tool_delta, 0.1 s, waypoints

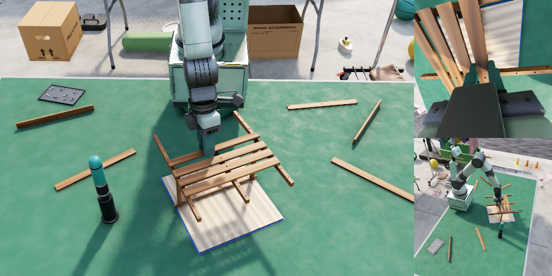R -2 731 744, 6 99 -14, -41 15 90, 23. Camera 910, 0 68 73, 100 0 0

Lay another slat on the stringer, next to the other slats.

R500500500500500500507
